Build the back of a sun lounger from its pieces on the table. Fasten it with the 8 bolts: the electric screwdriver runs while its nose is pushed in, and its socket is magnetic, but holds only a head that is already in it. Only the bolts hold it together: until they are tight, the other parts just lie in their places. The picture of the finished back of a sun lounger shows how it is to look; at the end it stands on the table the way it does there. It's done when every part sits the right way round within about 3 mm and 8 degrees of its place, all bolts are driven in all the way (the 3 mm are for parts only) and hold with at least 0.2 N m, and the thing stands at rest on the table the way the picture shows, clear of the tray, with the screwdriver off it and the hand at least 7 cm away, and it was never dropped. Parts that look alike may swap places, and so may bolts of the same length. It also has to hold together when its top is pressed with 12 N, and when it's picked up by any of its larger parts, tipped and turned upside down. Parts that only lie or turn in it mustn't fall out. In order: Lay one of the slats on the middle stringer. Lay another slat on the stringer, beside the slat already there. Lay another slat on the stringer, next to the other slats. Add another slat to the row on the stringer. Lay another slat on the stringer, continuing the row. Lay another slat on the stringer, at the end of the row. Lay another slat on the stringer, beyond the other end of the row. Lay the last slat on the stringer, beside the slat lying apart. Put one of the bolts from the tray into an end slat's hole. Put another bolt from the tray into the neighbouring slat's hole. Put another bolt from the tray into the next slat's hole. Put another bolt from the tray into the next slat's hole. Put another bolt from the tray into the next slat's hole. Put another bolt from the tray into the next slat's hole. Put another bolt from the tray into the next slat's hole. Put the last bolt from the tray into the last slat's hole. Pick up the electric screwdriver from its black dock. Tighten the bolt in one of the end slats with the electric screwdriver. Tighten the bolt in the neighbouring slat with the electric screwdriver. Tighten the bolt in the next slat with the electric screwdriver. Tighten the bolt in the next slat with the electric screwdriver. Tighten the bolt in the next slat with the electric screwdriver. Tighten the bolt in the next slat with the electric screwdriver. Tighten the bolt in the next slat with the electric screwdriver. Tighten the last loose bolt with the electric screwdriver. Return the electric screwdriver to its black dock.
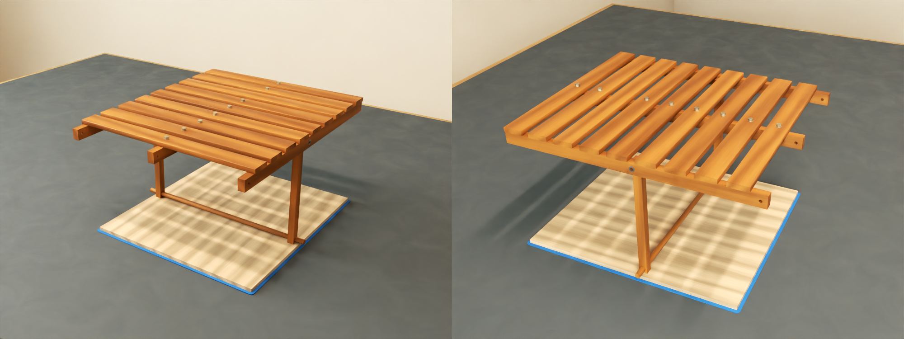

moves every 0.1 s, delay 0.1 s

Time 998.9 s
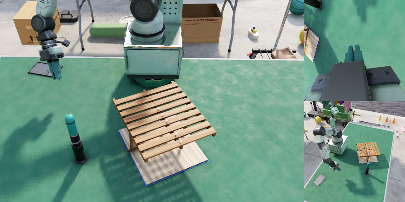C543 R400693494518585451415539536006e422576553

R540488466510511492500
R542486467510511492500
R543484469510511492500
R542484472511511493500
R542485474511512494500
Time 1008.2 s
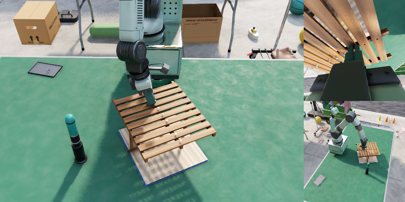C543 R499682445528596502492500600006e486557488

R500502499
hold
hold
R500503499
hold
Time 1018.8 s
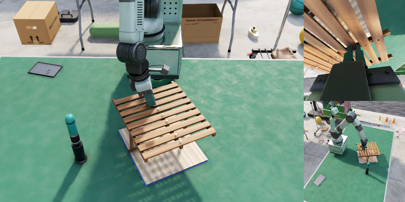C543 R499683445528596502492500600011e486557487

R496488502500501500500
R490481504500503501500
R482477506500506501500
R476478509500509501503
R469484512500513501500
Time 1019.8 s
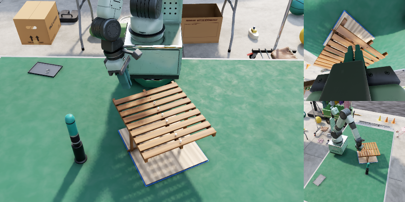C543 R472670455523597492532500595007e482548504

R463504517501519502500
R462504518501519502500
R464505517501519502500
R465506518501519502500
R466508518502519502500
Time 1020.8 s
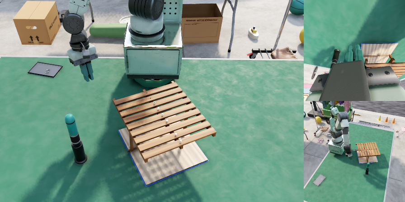C543 R435678475509598485585500552007e468551505

R469510523502519501500
R468510523502519501500
R469510523502519501500
R469511525502519501500
R470511527502519501500
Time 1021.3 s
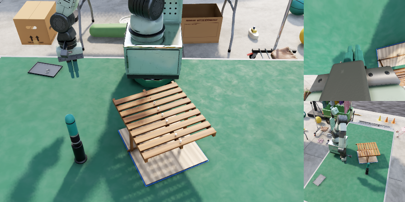C543 R420683486503599486597500524007e461554503

R470510528502519501500
R471510528502518500500
R472511530502518500500e478511504
R473511531502519500500
R475511530502519500500
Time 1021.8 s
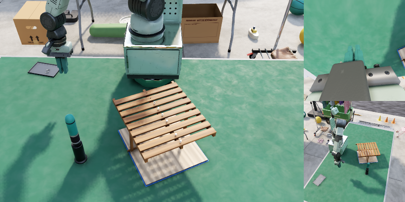C543 R405688501499599489599500490007e449560504

R475512530502519500500
R476512530502519500500
R477511530502519500500
R476511532502519499500
R478512533502519499500
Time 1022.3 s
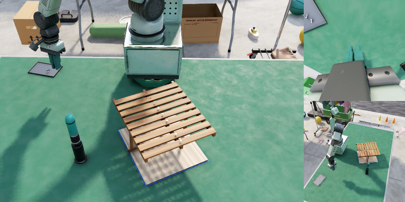C543 R392694517497600494590500456007e439568505

R480512533502519499500
R480513533502519499500
R479514533502518499500
R479516534501519499500
R480517533501519499500
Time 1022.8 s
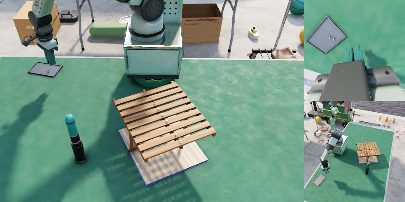C543 R380702536498600498567500426007e425581508

R482519533501518499500
R484521532501517499500
R487524529501514499500
R489524523501511500500
R492520516501507500500
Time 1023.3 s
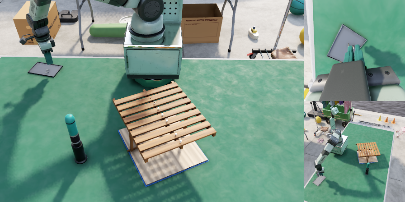C543 R372712550500600500546500411007e416593513

R495514510
R497507505500501500500
hold
hold
hold
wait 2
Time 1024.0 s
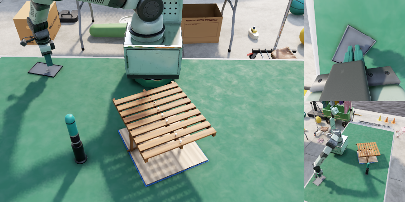C543 R370717554500600500541500409007e412599516

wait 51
R500502500
R500505500
R500510500
R500512500
R501512500
R500511500
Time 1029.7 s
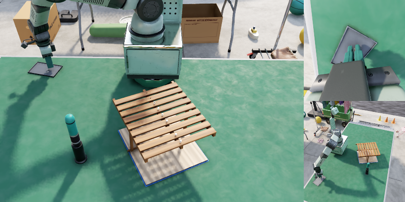C543 R370721554500600500541500409007e410602517

R500509500
R499506500
R499504500
hold
R500501500
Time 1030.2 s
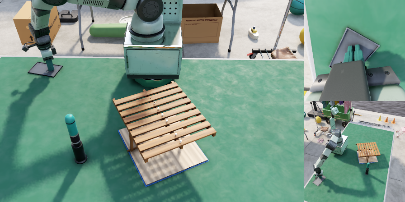C543 R370725554500600500541500409007e409605518

R500500500500500500497
hold
hold
hold
hold
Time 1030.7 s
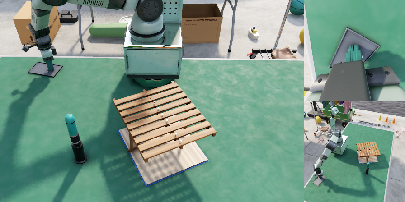C543 R370725554500600500541500409002e409605518

R500500500500500500497
hold
hold
R500500500500500500506
hold
hold
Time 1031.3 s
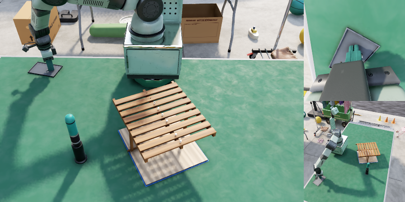C543 R370725554500600500541500409001e409605518

hold
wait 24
R500499500
R500496499
R499494500500497500500
R498493501500494500500
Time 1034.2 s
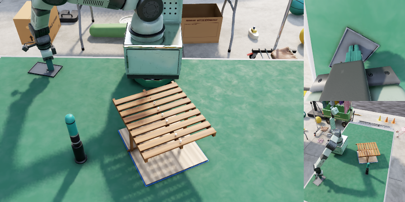C543 R370724554500600500543500410002e410604517

R497495502500489500500
R498497503500484500500
R499500503500482500500
R498500503500481500500
R498500503500481500500
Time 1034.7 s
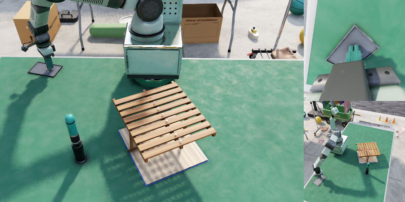C543 R369722555500600500563500422002e410602520

R498499504500481500500
R498499504500481500500
R499499504500481500500
R499500503500482500500
R499501503500483500500
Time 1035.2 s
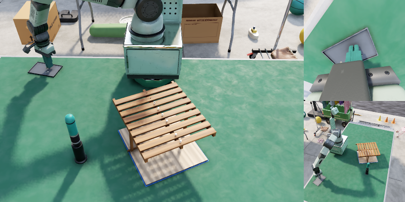C543 R368722557500600501587500451002e409601525

R499502501500487500500
R499503501500491500500
R500504501500495500500
R500505501
R500505500
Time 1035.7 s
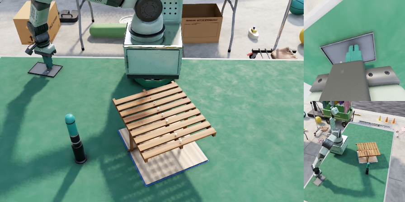C543 R368724558500600501594500465002e409601527

R500504500
hold
R500501500500500500515
R500500500500500500509
hold
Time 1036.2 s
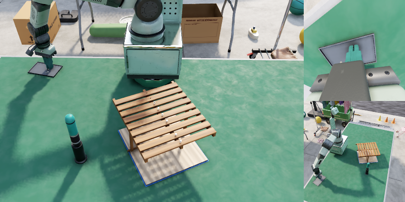C543 R368725558500600501594500465002e408602527

hold
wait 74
R499499500
R500496500
R500492500502500499500
R500490500505500498500
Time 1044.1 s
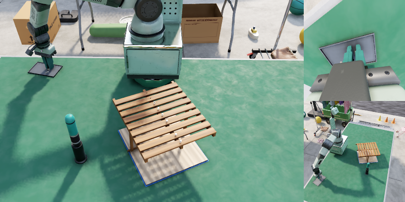C543 R368724558500600501594500465011e409601526

R500488499509500497500
R500488499512500495500
R499488499516500494500
R499489500518500493500
R499490499518500493500
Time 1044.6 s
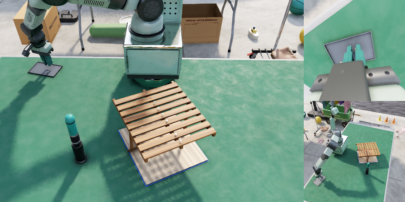C543 R367718558507598518594500465011e411604512

R499491499518501493500
R499491498518501493500
R499491497518500493500
R499494496518500493500
R500498496518500493500
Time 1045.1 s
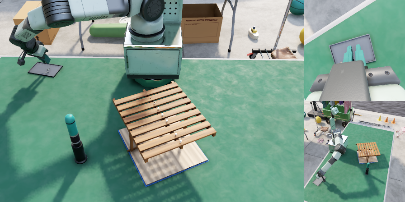C543 R367712556519584551593500464011e417622492

R500502497517500493500
R500504499514500494500
R500505500511500496500
R500504500507500497500
R500503500504500498500
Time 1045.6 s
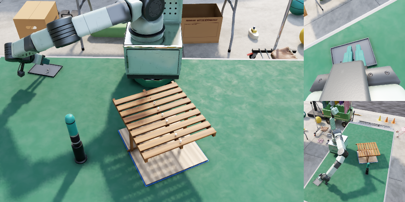C543 R367713555526567569593500464011e419636490

hold
R500501500
hold
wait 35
R500501500
R500503500
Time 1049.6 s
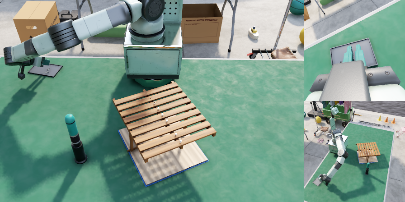C543 R367714555528564571593500464011e418638490

R500507501
R500511501
R500514500
R501513500
R501511500
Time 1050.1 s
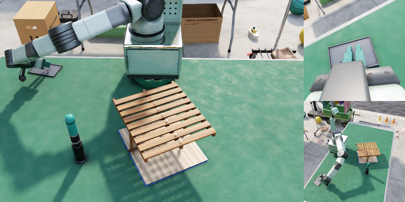C543 R367718555528564571593500464011e418641491

R500507500
R500505501
R500503501
hold
hold
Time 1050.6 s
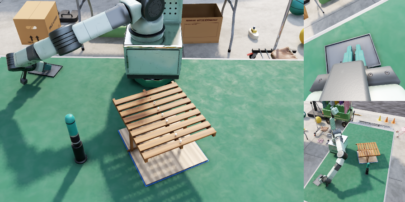C543 R367722556528564571593500464011e418644492

R499500499500499501489
hold
R500500500500500500500
hold
hold
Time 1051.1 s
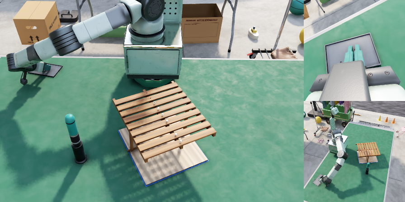C543 R367722555527565571593500464006e418644492

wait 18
R500499499
R500497499
R502493496
R505487491499499499500
R509482484498498498500
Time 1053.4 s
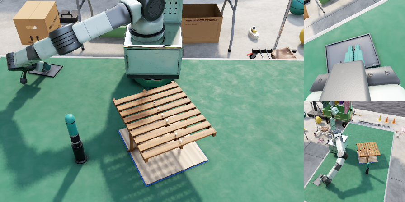C543 R367721555527565571593500464006e418643491

R514479475496496496500
R518479468494494493500
R520480463492492491500
R521482461490490489500
R522485462489489488500
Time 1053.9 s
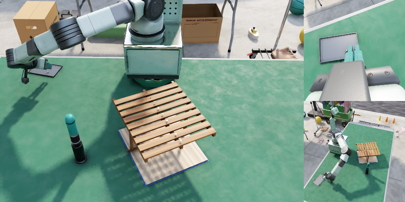C543 R376710539526569567596487476006e428626478

R523486463489488488500
R524486463490488489500
R524485462489488489500
R525484465489488489500
R528484466489488490500
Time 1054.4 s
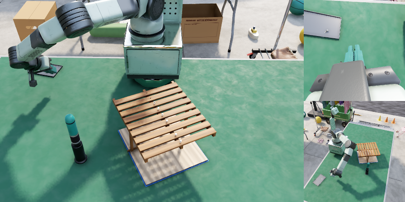C543 R388702520527576559594465502006e438608472

R528486466490487490500
R528486465490487490500
R529486466490487490500
R531485467489487491500
R530485469489487491500
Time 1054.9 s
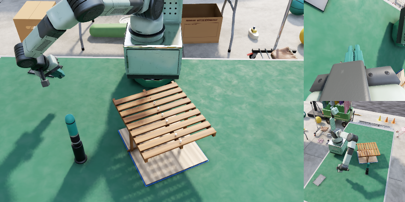C543 R402695503528581552583453529006e448595471

R531485470489486491500
R533487472489486492500
R535488473489486492500
R536487474489485492500
R536486475489485493500
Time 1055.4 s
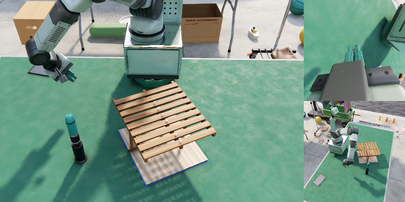C543 R419688488528586543565450558006e459580473

R538486476489486493500
R538486476490486494500
R539487477490485494500
R540486477489485494500
R539487479489485494500
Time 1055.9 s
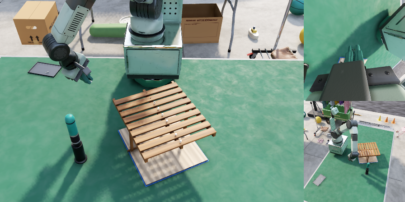C543 R439681476528590534540457581006e471567480

R540487479489485494500
R540488481489485495500
R541488482489484496500
R542489481489484496500
R542491480489484496500
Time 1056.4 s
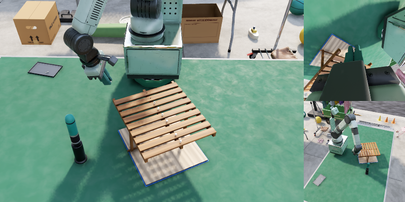C543 R460675465528593523512473595006e480557489

R541494481489485496500
R542497482489485497500
R541503484490485497500
R539509485491486497500
R534514487493489498500
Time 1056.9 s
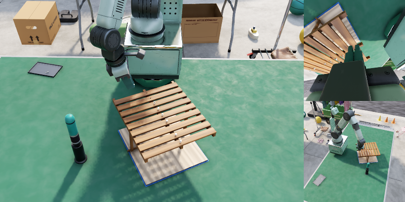C543 R482672456529595513482492598006e487553494

R527516489494492499500
R517515493
R509512496498499499500
hold
R500501499500500500500
